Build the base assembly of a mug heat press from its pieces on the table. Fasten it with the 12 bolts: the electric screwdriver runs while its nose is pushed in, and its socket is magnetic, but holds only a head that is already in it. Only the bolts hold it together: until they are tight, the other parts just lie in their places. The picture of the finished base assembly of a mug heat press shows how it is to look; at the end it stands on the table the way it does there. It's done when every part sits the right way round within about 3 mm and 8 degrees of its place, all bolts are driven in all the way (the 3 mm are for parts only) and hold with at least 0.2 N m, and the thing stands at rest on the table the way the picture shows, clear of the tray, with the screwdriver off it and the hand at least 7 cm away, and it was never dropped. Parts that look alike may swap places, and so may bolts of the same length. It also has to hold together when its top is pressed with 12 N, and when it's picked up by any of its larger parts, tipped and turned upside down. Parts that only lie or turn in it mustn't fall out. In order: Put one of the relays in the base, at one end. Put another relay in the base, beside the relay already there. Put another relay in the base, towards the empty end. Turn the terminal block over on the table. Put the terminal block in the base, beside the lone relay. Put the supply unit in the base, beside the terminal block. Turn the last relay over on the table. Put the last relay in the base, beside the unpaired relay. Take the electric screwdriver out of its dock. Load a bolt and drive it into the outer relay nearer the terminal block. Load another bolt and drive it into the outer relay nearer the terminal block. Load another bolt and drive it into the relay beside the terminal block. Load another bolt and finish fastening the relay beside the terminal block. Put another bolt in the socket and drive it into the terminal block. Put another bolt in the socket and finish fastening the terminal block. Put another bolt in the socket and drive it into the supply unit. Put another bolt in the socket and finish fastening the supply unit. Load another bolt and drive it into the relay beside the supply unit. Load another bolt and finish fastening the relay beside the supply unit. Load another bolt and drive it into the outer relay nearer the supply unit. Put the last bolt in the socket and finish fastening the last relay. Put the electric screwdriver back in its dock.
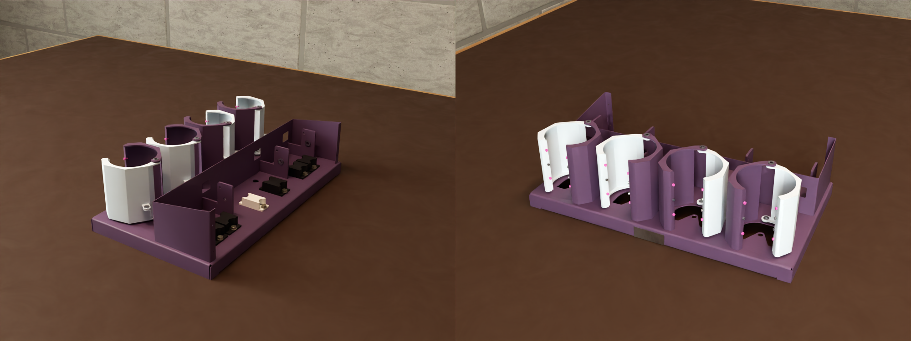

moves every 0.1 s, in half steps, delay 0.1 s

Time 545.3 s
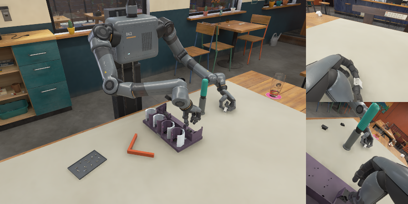C531 R546662469500600500580501560023t517527623i525566625m506566625r487540567e448617487 L611679522465575444409486539003t516467607i525441608m506455563r486457556e551623628

L501504504512500492500
L503506503514500491500
L503506503513500489500
L504506505511500490500
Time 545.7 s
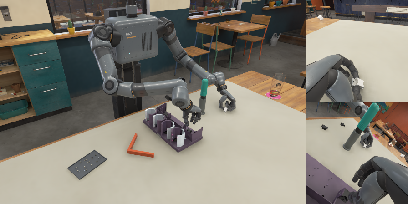C531 R546662469500600499580501560023t517527623i525566625m506566625r487540567e448617487 L612680523471583452408489538003t516467607i525441608m506455563r486457556e550624626

L504506505512500492500
L503504503512500492500
L501504502508500493500t501496499i500503499
L500504500505500496500i500503499
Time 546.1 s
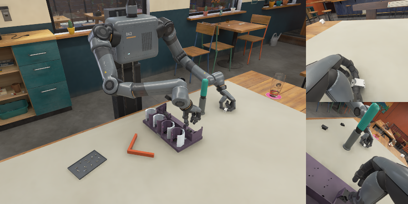C531 R546662469500600499580501560023t517527623i525566625m506566625r487540567e448617487 L613682524477588460407492537000t516466607i525443608m506455563r486457556e549625625

L500504500503500497500t500497499
hold
Lt500497499
hold
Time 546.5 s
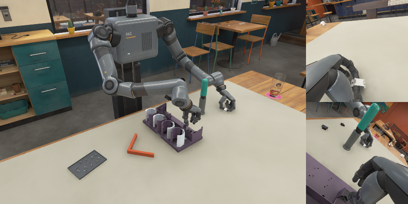C531 R546662469500600499580501560023t517527623i525566625m506566625r487540567e448617487 L613682524479590462407494536000t516465607i525443608m506455563r486457556e548626625

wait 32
Lt500498500i500502500
Lt501500500i500501500
Lt500501500i500499500
Lt500502500i500498499
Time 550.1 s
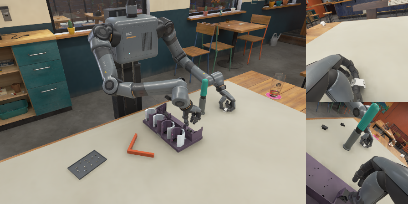C531 R546662469500600499580501560023t517527623i525566625m506566625r487540567e448617487 L613682524479590462407494536000t517466606i525443608m506455563r486457556e548626625

Lt499503500i500497499
hold
Lt499503501
Lt499504501
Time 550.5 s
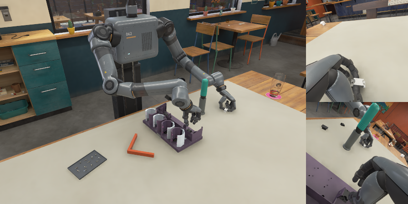C531 R546662469500600500580501560023t517527623i525566625m506566625r487540567e448617487 L613682524479590462407494536003t517467605i525440608m506455563r486457556e549626625

Lt499506502i500498500
Lt499507502
hold
Lt499505501
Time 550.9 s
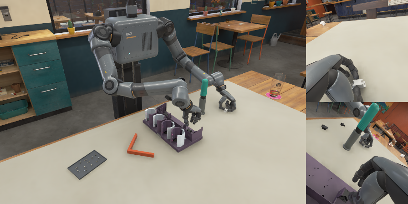C531 R546662469500600499580501560023t517527623i525566625m506566625r487540567e448617487 L613682524479590462407494537008t516471606i525438608m506455563r486457556e549626625

Lt500507502i500496501m500501505r500502504
Lt500507502m500502507r500501505
Lt501507502m500502507r500501505
L498502501m500500506r500501506
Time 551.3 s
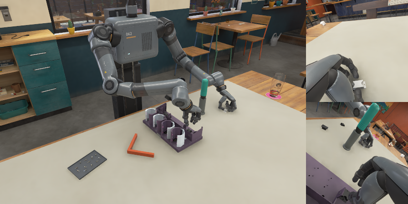C531 R546662469500600499580501560023t517527623i525566625m506566625r487540567e448617487 L613682524479590462407494537014t517476607i526434608m506456569r487458560e549626625

L498500501m500499505
L498494501t500502501r500501504
L500482500t500501501m500500502
L502466499t500497500
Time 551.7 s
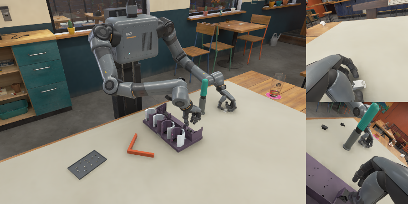C531 R546662469500600500580501560023t517527623i525566625m506566625r487540567e448617487 L613681524479590462407494536018t517479608i526434608m506456574r487459566e549626625

L499456498t500495499r500500501e515486514
L499452498
L500454500
L500464500
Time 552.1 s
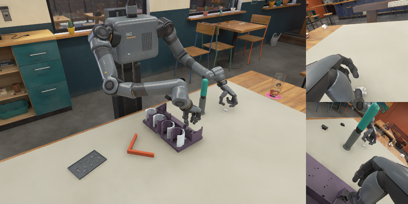C531 R546662469500600500580501560023t517527623i525566625m506566625r487540567e448618487 L613672524479590462407494536013t517475608i526434608m506456575r487459567e551623627

L500478500
L500490500
hold
hold
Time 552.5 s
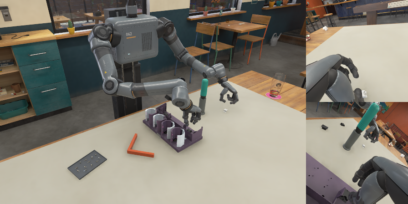C531 R546662469500600499580501560023t517527623i525566625m506566625r487540567e448617487 L613668524479590462407494536013t517475607i526434608m506456575r487459567e552622628

hold
Li500499501
Lt500502504i500494507m500500505
Lt499514513i501482515m500496522
Lt499526515i503469514m500473542
Lt500532510i503469507m500448543
Lt501526502i502481501m500442526
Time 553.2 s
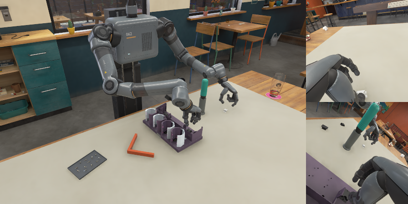C531 R546662469500600499580501560023t517527623i525566625m506566625r487540567e448617487 L613668524479590462407494536037t516487619i527415623m506452598r487459567e552622628

Lm500465507
Lt500506499i500497499m500482499
hold
hold
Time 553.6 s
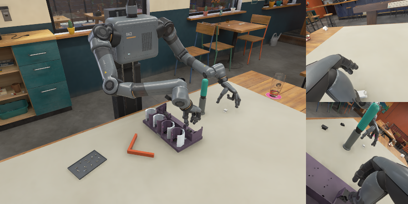C531 R546662469500600500580501560023t517527623i525566625m506566625r487540567e448617487 L613668524479590462407494536096t517513622i529396624m506396624r487459567e552622628

hold
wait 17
L500500500500502500500t500498501i500503501m500504501
L500500500502508499500t500492502i499508502m500510501
L502500499502516499500t500488501i499512501m500513500
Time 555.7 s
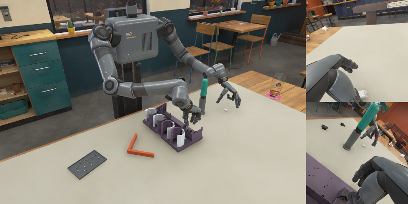C531 R546662469500600500580501560023t517527623i525566625m506566625r487540567e448617487 L613668524479590462408494538096t517512622i529396624m506395625r487459567e552622628

L501500497502528499500t500487501i499510500m500511500
L501500497503538497500i499506499m500511500
L501500497505550496500i499507499m500512500
L501500497504558494500t500496499i499510500m500512500
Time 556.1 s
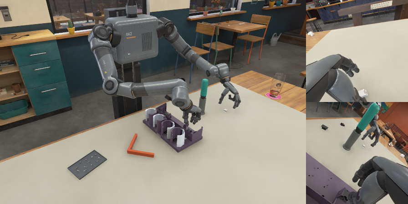C531 R546662469500600499580501560023t517527623i525566625m506566625r487540567e448618487 L613668524472591471419494558071t517497625i528409625m506410625r487459567e559616630

L501498497504562494500t500491500i499510500m500512500
L501500496504562494500t500489500i499511500m500512500
L501500496504562492500t500491500i499511500m500512500e536478464
L499500496502562493500t500491500i499512500m500505500
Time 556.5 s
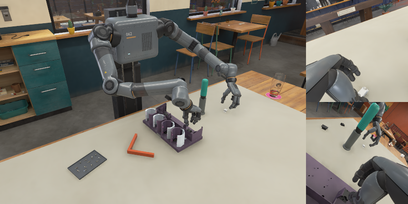C531 R546662469500600499580501560023t517527623i525566625m506566625r487540567e447618487 L613669524467594488453495588048t517488624i526422625m506426625r487459567e572605627

L499498496502562493500t500491500i499506500m500504500
L499500498501562491500t500490500i500504500
L497502497499564492500t500498499i500504499m500504499
L497500497497564492500t500490498i499507498m500506498r500500498
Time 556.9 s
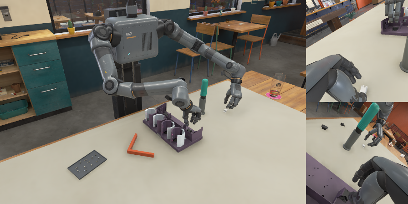C531 R546662469500600499580501560023t517527623i525566625m506566625r487540567e447617487 L613669524471596504498495600031t517478624i526431625m506431625r487459567e577604617

L499500498497562492500t500497500i500500499m500499500r500501500
L497500499497562492500i500498500m500498500
L497500497497562492500m500497501r500500501
L499500498495562493500i500499501
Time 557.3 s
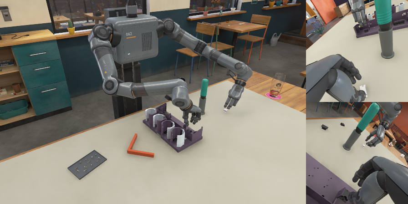C531 R546662469500600499580501560023t517527623i525566625m506566625r487540567e448617487 L613669524481597513544497590026t517474624i525432624m506432624r487460567e580604605

L497502499496562495500
L497502499494562496500
L497500499494562496500
L496500501494562496500
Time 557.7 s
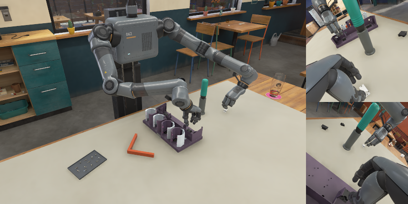C531 R546662469500600499580501560023t517527623i525566625m506566625r487540567e448617487 L613670523491598515580498561027t517475624i525432625m506432625r487460567e582602593

L498502501492562496500
L498502501491562499500
L498500501493562498500
L497500499493560498500
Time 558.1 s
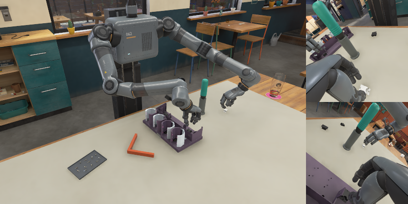C531 R546662469500600499580501560023t517527623i525566625m506566625r487540567e448617487 L613670523500599511598498518027t517475624i525432625m506432625r487460567e582601583

L498502501494560500500
L499502503492562503500
L499502503492562503500
L500500500494560502500e504484482
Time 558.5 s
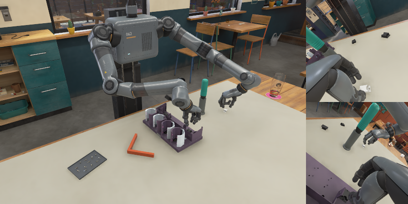C531 R546662469500600499580501560023t517527623i525566625m506566625r487540567e448617487 L613670523503600505596499472027t517475624i525432625m506432625r487460567e581599576

L500502500495554504500
L500500500495546504500e507480489
L498502501497532503500
L501500502499520503500e505488496
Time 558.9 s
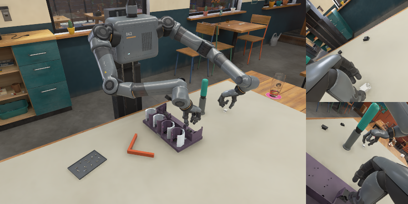C531 R546662469500600500580501560023t517527623i525566625m506566625r487540567e448617487 L613671523501600500578499438027t517475624i525432625m506432625r487460567e582596573

L500500500500510500500
hold
hold
hold
hold
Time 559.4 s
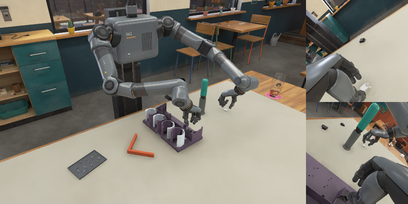C531 R546662469500600500580501560023t517527623i525566625m506566625r487540567e448617487 L613671523501600500574499433027t517475624i525432625m506432625r487460567e583595573

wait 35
L499506503500498500500
L499514503500494500500
L499524503500492500500
L499530503500494500500
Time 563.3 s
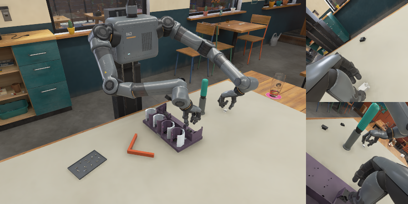C531 R546662469500600499580501560023t517527623i525566625m506566625r487540567e448617487 L613673524501600500576499435027t517475624i525432625m506432625r487460567e582595573

L499526503
L500518500500498500500
L499512498
L498508501
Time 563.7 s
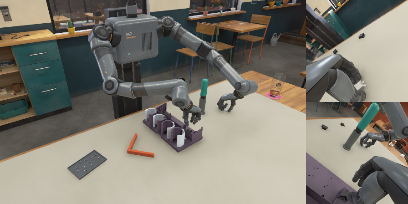C531 R546662469500600499580501560023t517527623i525566625m506566625r487540567e448617487 L612678524501600500578500437026t517474624i525432625m506432625r487460567e581597570

Lt499501500
hold
Lt500499500i500501500m500501500
Lt500494499i500503500m500502500r500500499
Lt500490498i500505499m500504499r500500497
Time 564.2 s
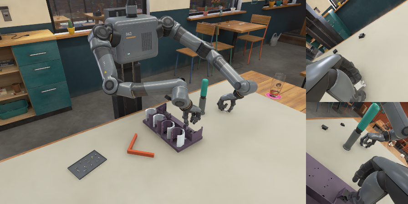C531 R546662469500600499580501560023t517527623i525566625m506566625r487540567e448617487 L612678524501600500578499437026t517475624i525432625m506432625r487460567e580597570

hold
Li500505499m500503499r500500497
Lt500497499r500500497
Lr500500497
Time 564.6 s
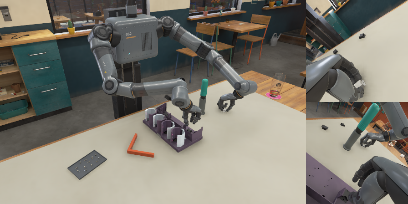C531 R546662469500600499580501560023t517527623i525566625m506566625r487540567e448617487 L612678524501600501578500437015t517466622i525434624m506436624r487460564e580598570

Lm500501500r500500497
Lr500500497
hold
Li500505499r500499497
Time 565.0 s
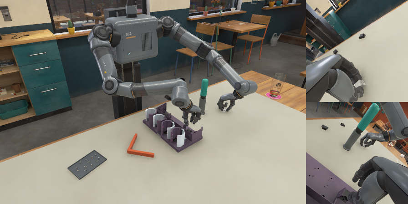C531 R546662469500600499580501560023t517527623i525566625m506566625r487540567e448617487 L612678524501600501578500437014t517465622i525434624m506436624r487460560e580598570

hold
hold
Lm500501499r500499499
Lr500498499
